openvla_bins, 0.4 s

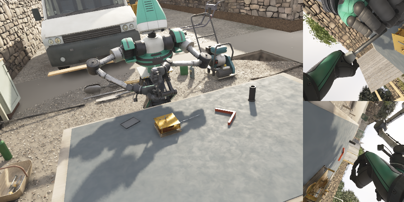R 56 -13 1432, 59 54 -60, 81 -38 45, 0, tips 17 41 106, 19 54 108, 7 43 71, -10 41 63, -22 40 57. L 38 -114 1307, 13 50 -86, 97 -25 0, 0, tips 35 -65 102, 20 -38 68, 5 -37 68, -9 -32 64, -22 -31 60. Base. Camera 1563, -14 -87 -47

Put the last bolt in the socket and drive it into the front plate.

128 128 128 128 128 128 0 128 128 128 128 128 128 128 128 128 128 128 128 128 128 128 126 128 128 129 132 130 0 128 128 128 129 128 128 128 127 128 127 128 128 128 128 128 128 128 128
